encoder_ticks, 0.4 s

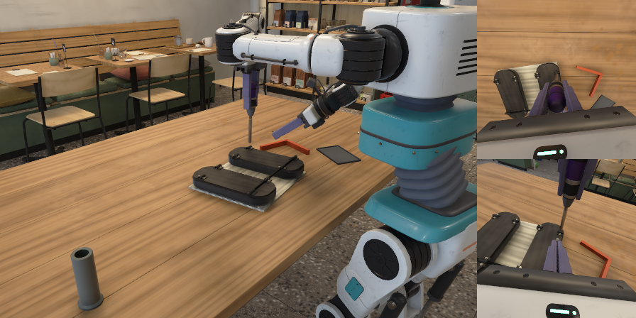R joints 80 13 -112 113 14 -66 -85, 468 96 118, 67 42 -61, 53 -85 0, 2. L joints 89 23 -84 71 87 -95 -108, 562 139 205, 1 0 -100, 41 -91 0, 32. Torso joints 373. Base. Camera -483 880 565, 76 -51 -40, -55 -83 0
2954,2194,773,3333,2210,1296,1080,2,3065,2312,1094,2856,3036,965,815,32,373,0,0,2048

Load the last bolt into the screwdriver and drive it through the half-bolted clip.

2849,2206,726,3222,1914,1484,1129,0,3066,2312,1095,2857,3036,964,815,0,373,0,0,2048
